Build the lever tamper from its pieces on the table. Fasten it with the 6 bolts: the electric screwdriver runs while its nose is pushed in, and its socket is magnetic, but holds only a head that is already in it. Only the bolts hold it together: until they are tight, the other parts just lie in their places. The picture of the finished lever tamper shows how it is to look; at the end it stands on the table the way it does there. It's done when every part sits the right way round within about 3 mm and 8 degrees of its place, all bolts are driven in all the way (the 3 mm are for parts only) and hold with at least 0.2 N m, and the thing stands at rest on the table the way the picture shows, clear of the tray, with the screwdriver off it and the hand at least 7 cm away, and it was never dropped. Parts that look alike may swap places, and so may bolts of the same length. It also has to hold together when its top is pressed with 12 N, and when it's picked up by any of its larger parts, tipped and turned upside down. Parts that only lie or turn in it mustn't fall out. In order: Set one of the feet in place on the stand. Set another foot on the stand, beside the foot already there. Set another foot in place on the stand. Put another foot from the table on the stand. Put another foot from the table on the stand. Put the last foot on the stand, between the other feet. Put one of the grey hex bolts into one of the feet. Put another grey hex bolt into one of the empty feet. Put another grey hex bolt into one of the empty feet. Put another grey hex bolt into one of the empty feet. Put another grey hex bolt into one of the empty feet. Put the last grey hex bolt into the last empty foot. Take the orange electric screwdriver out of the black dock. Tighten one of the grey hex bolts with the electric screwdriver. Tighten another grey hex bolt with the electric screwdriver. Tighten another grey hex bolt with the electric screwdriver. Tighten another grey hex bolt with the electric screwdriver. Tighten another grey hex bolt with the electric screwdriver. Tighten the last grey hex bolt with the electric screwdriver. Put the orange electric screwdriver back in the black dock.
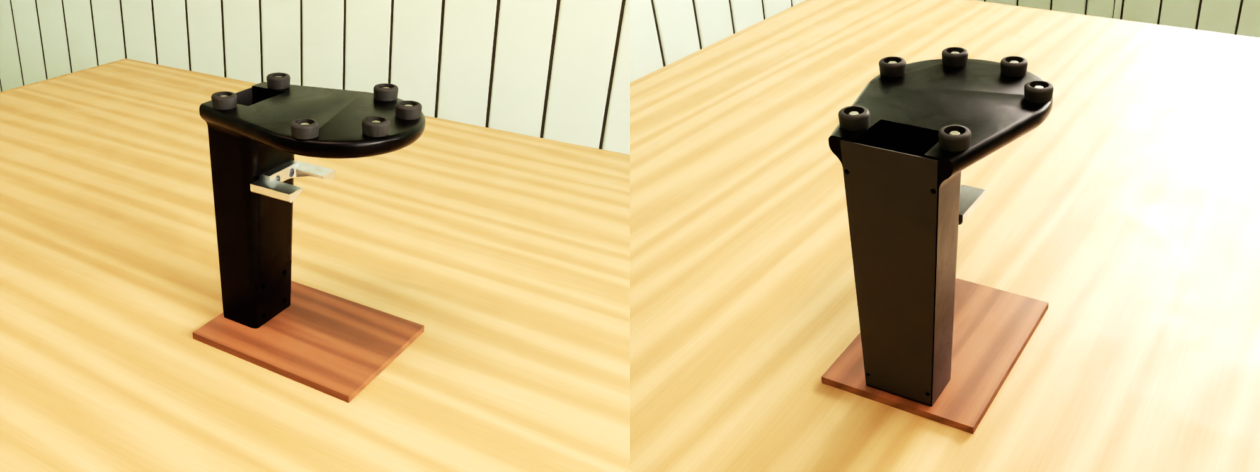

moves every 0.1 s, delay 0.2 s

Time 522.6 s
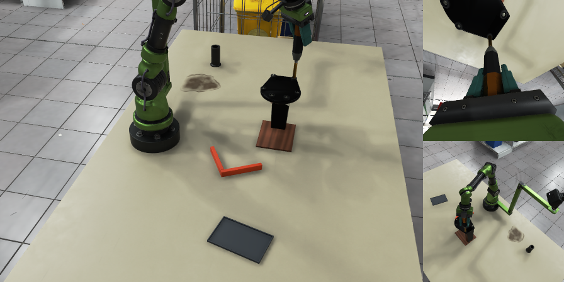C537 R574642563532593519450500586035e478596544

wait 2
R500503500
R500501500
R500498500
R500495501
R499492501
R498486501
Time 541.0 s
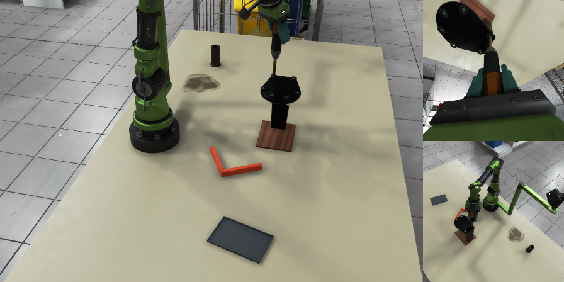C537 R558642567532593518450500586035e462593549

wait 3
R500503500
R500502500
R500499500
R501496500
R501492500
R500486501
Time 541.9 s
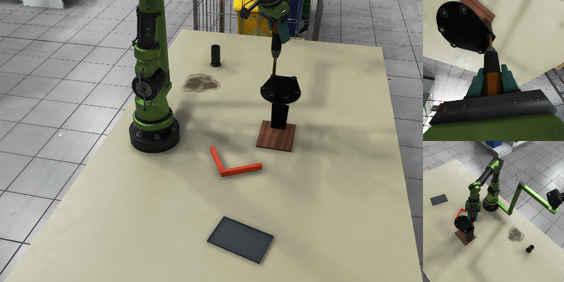C537 R558641567532593518450500586035e462593549

R497481505500497499500
R494483511501494499500
R490486521501489499500
R486490530500484499500
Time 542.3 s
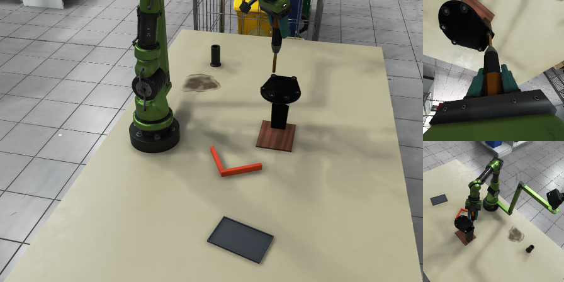C537 R557636569531593520447500585035e462593549

R484495538500481499500
R484498544501480499500
R482501545501480499500
R481502545501480500500
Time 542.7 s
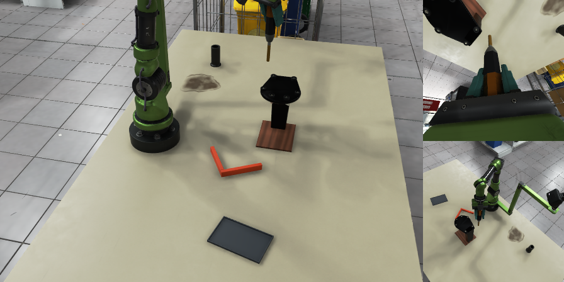C537 R551633583527592528428500570035e460592551

R481503545502480500500
R481505545502481500500
R481507545501482499500
R481507545501482499500
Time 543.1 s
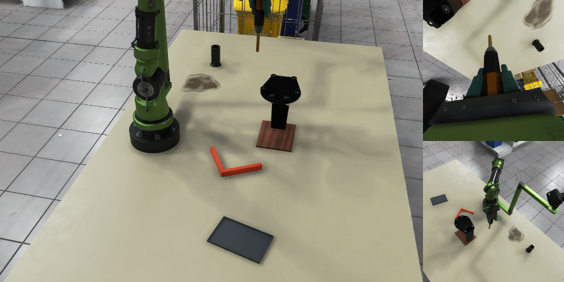C537 R542634603518592536411499545035e462593552

R481507545501483500500
R482507545501483500500
R484509544502484500500
R485511544502485500500
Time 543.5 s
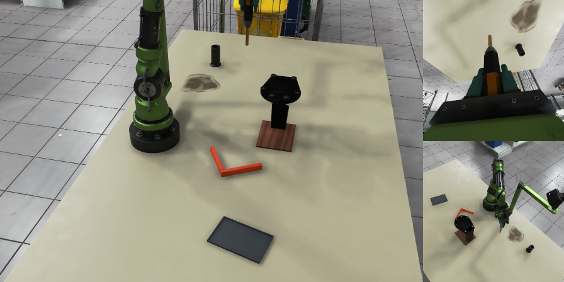C537 R534638623508591541402500520035e468593553

R484512543501485500500
R483512542500486500500
R481513542500487500500e527511515
R479515542500487500500
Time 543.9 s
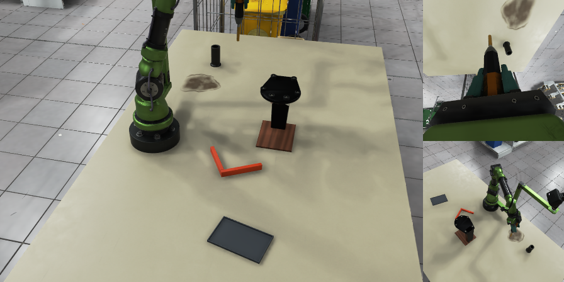C537 R526643642498590543400499496035e479597558

R479517542500488500500
R479519543500489500500
R481519541500491499500
R484518539499492499500
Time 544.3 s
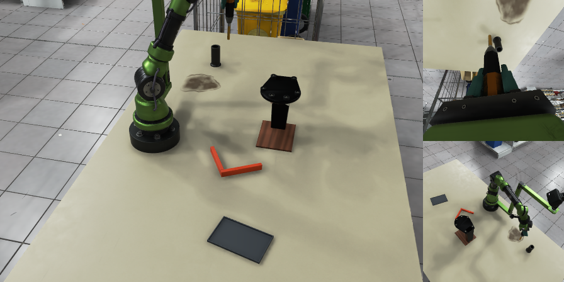C537 R517651660490591541403499477035e489603568

R486517536498494499500
R487519533498496499500
R489518528498497499500
R492515522
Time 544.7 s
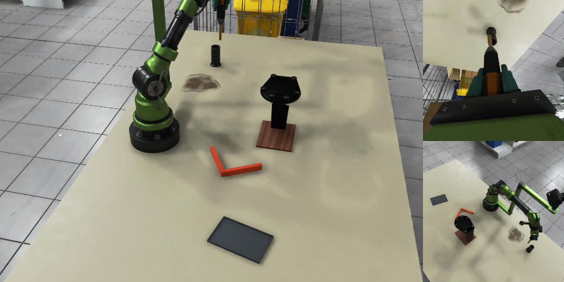C537 R509659677486592537406500466035e493612583

R494510515499499500500
R497506510499500499500
R498503505
R499500502500500500500
